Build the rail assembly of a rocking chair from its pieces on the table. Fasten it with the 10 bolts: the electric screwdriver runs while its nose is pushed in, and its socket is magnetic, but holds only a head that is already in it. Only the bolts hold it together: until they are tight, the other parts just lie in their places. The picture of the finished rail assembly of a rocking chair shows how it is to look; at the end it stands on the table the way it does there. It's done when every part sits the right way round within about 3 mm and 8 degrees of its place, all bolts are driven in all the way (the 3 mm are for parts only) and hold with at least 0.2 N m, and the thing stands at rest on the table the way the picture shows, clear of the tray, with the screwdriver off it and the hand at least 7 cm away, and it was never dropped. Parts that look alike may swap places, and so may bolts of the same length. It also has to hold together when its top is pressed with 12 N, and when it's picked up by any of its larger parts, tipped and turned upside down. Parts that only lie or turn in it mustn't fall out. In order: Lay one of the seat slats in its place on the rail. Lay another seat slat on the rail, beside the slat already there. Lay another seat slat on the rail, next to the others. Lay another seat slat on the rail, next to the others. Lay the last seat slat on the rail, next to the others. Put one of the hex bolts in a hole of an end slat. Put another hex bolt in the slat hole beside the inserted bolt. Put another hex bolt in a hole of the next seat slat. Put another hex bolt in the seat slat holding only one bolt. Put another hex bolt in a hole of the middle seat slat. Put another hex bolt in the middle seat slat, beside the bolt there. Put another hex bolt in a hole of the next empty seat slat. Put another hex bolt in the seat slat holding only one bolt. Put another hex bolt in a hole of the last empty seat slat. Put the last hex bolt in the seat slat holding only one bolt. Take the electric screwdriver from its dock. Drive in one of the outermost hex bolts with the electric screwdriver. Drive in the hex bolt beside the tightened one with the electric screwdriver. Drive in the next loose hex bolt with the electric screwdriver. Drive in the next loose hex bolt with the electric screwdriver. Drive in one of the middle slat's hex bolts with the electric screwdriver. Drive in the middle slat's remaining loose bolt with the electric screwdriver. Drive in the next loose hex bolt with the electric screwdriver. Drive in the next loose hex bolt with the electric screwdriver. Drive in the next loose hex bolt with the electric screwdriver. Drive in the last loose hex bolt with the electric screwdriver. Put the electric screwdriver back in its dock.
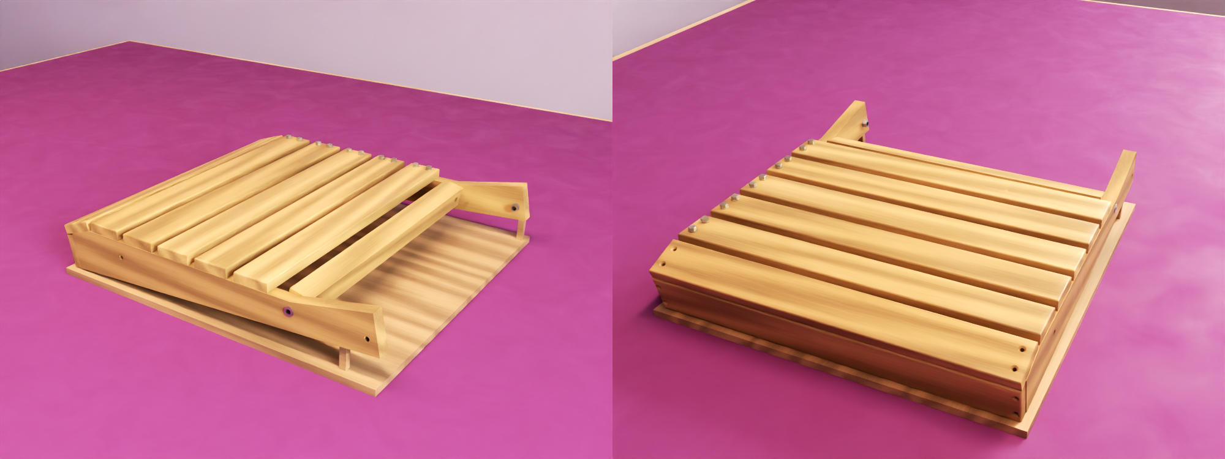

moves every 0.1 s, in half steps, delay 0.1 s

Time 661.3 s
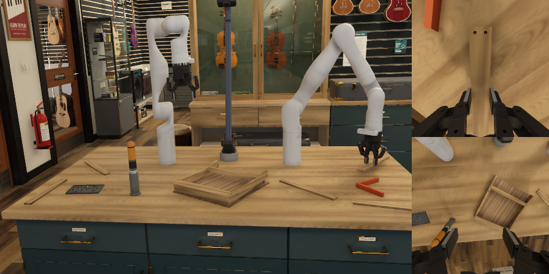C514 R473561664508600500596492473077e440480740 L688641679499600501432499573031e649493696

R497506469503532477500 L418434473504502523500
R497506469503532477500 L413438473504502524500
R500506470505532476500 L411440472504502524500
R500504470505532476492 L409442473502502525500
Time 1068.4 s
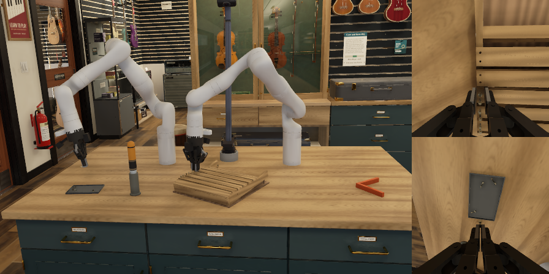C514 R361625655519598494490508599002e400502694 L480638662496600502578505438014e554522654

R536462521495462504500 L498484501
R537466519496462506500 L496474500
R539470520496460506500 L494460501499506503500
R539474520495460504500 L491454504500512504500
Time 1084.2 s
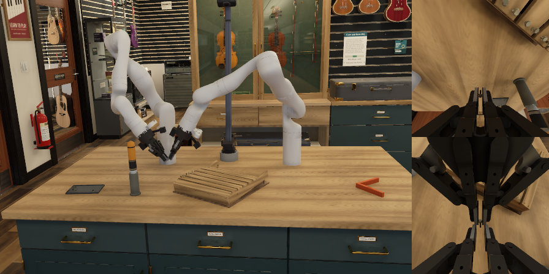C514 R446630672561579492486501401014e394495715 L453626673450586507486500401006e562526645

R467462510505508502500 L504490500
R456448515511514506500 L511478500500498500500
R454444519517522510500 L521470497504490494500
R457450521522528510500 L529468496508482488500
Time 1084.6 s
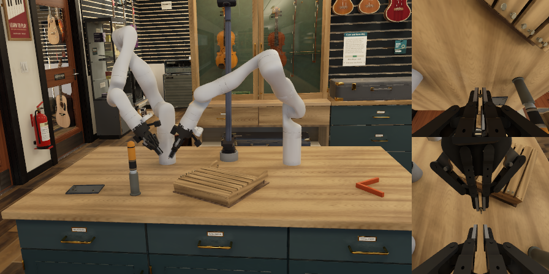C514 R439621674558581491478505403010e402490723 L454623673450586507487500401006e563524646

R458456519522530510500 L531474495511476484500
R455460518522530510500 L531482495512472484500
R455466516522532510500 L531492495512472482500
R455472516522532510500 L531496495509470481500
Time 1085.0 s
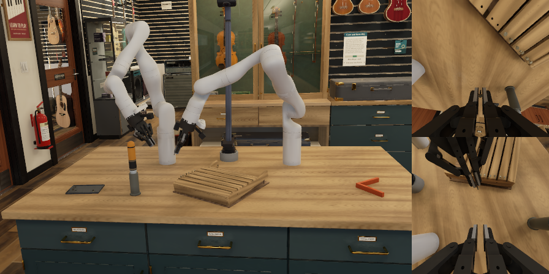C514 R429612679549587492456517412010e416484731 L461618671459591505506509401006e566519649

R456476513519532509500 L531502495509470481500
R457476512519532509500 L531504495510470483500
R457480511517534510500 L533506492507468482500
R460486509517534510500 L531506497505468482500
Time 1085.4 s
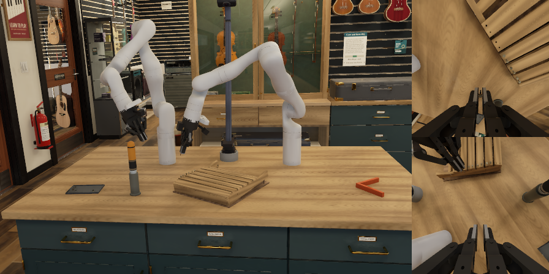C514 R418606683541591493433525431010e424482736 L468619670472596503532513406006e564516653

R458490508517534510500 L532508494505468482500
R458490508517534508500 L534510493505468482500
R459492505515534509500 L532512494503468483500
R459496505513534510500 L531514495503468483500
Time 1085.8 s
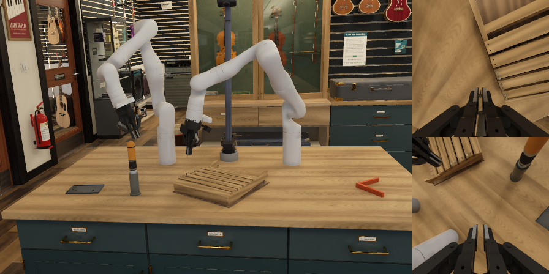C514 R411604685535594494418527450010e426481736 L474621668482598501552511415006e562514656

R460500503513536510500 L531522495501468482500
R459502501513536510500 L532526494501468482500
R461504500512536508500 L529530496500472485500
R460504498510536509500 L524530494499476487500
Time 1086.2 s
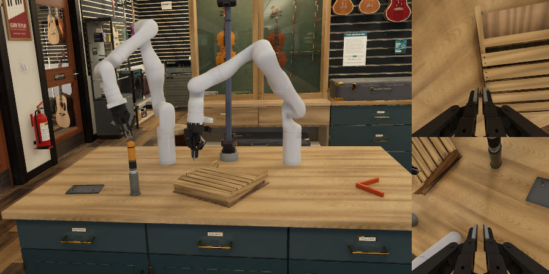C514 R402604686527596495406525476010e426481736 L481625667494600499571504430006e558514659

R459504496510536509500 L515530500500484491500
R461506496510536509500 L509526500500492496500
R461510496510538507500 L504522500499496498500
R462510493508536507500 L501518502
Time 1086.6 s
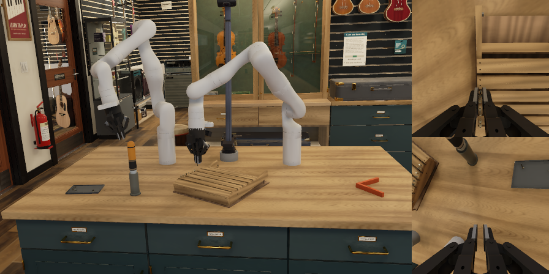C514 R394605685521598496402521504010e424482734 L484631666499600499578500438006e555516659

R460510494508536507500
R462510493508538507500 L500504500
R463510490508538507500
R463510486508538507500
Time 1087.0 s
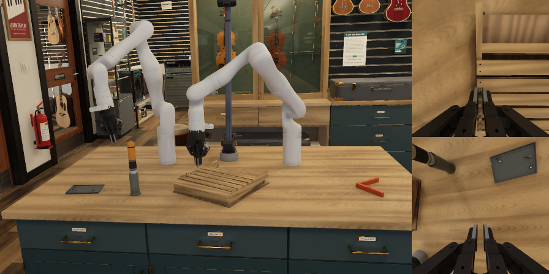C514 R386607684515599497406515532010e421483731 L484633667499600499579500438006e554517659

R463512486505538506500
R464512483505538506500
R463514481505538506500
R465514481505538506500
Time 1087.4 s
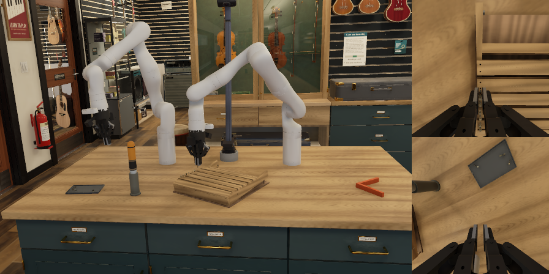C514 R378610681510599498418510557010e418484726 L484633667499600499578500438006e554517659

R465516481504538505500
R464516479502538505500
R464522479502538505500
R463524477502538505500
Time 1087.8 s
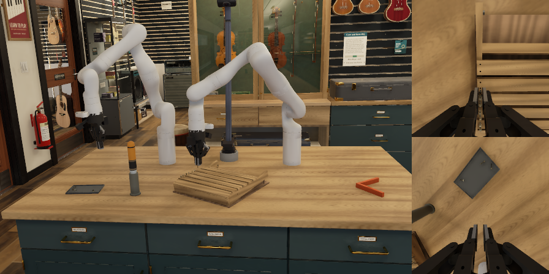C514 R371613677506600499438505578010e414486720 L484633667499600499578500438006e554517659

R465528476502538504500
R464526474502538504500
R469532474502538504500
R469536470502538504500
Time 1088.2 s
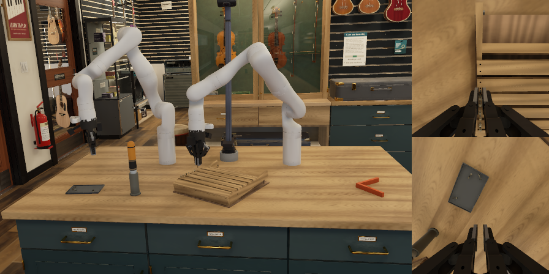C514 R364619672504600499462502592010e409490712 L484633667499600499578500438006e554517659

R468538468502538504500
R467540465502538504500e473530455
R468546462502538504500
R468554464501538502500
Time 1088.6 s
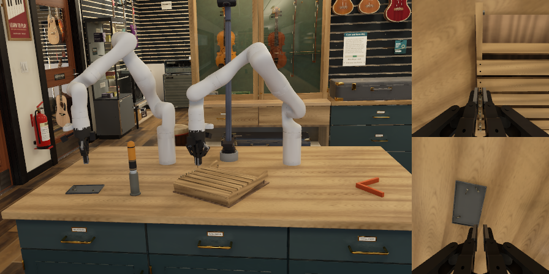C514 R357629664501600500493500600010e403498700 L484633667499600499578500438006e554517659

R470558463499538503500
R470562463499538503500
R473564464501536502500
R475560468500534500500
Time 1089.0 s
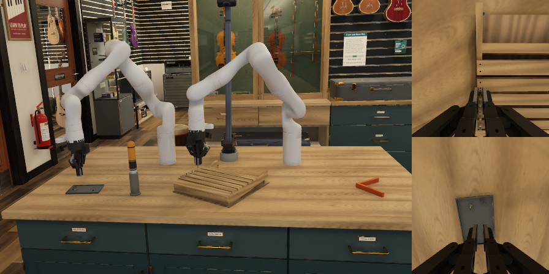C514 R352640656500600500517500599010e399505691 L484633667499600499578500438006e554517659

R480544476498524501500
R488526483499514503500
R496512491
R499504498500502500500
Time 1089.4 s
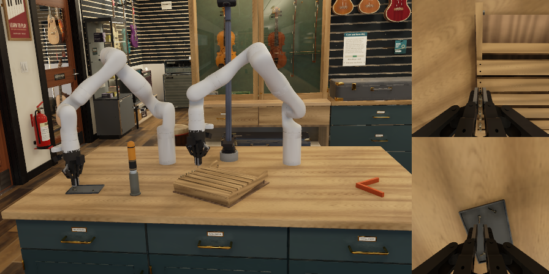C514 R348648652500600500532500595010e395513683 L484633667499600499578500438006e554517659

hold
hold
hold
hold
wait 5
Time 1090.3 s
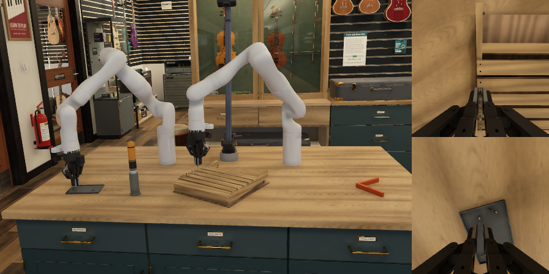C514 R348648652500600500533500595010e395513683 L484633667499600499578500438006e554517659

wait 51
R502504499
R501510497 L499504498501500502500
R503514497 L499508498
R502514499 L499510498502500504500
R500514500 L499508498
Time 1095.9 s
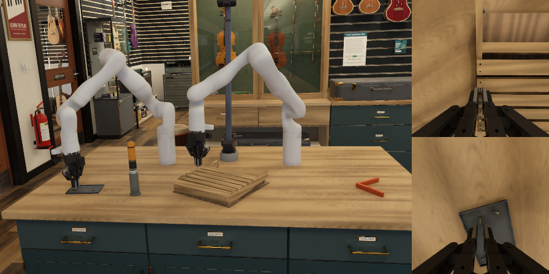C514 R348650651500600500533500595010e394515682 L484634666498600499578501438006e555517658

R501514502 L501506497
R500510500 L500506500
R500506500 L500506500
R500506500 L500504500
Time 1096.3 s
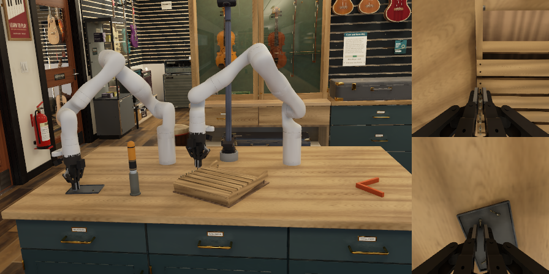C514 R348652651500600500533500595010e394516681 L484636666497600499578502438006e555517658

R500504500 L501504502
R500504500
hold
R500504500500500500490 L497502499
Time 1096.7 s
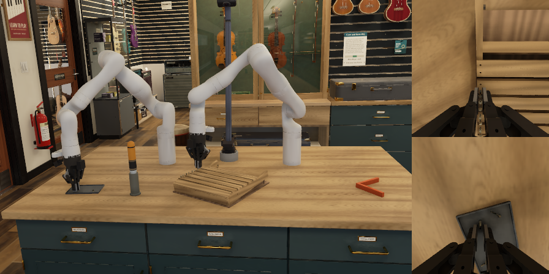C514 R348653651500600500533500595010e393516681 L484636666497600499578502438006e555518658

hold
L499502498
L502500499
hold
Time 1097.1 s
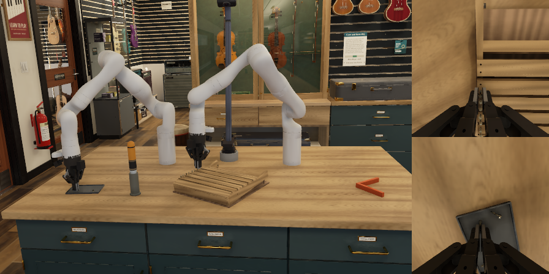C514 R348654651499600500533500595002e393516681 L483637666497600499578502438006e554518658

L503500501
L501500502
L500502500
hold
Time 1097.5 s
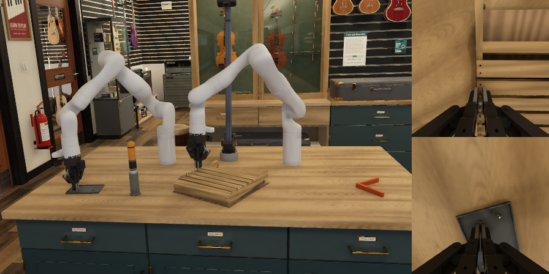C514 R348654651499600500533500595002e393516681 L484637666497600499578502438006e554518658

hold
hold
hold
hold
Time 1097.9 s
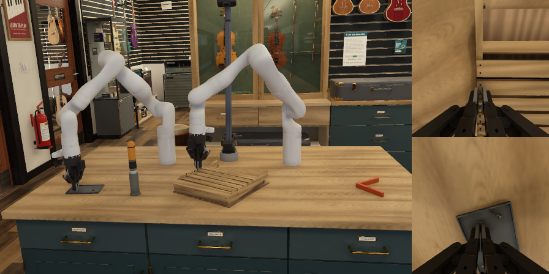C514 R348654651499600500533500595002e393516681 L484637666497600499578502438006e554518658

hold
hold
hold
hold
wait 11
